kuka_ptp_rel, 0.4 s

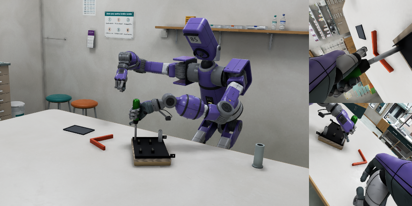R joints 118 82 -68 109 96 -68 -2, 499 -330 964, 0 0 -100, 87 49 1, 6, tips 18 32 106, 18 62 108, 7 43 74, -10 40 66. L joints 93 15 -53 76 49 -35 -79, 740 -49 904, 94 -6 -34, 10 99 10, 0, tips 65 -95 79, 21 -31 72, 5 -28 60, -10 -25 54. Torso joints 311. Base. Camera 1763 923 1324, -76 -61 -23, -63 77 4

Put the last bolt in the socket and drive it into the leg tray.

R: PTP_REL {A1 0.01, A2 0.02, A3 0.01, A4 0.06, A5 -0.01, A6 -0.01, A7 0.03}
R: GRIP(5.8)
L: PTP_REL {A1 -0.20, A2 0.21, A3 0.11, A4 0.69, A5 -0.42, A6 -0.29, A7 0.46}
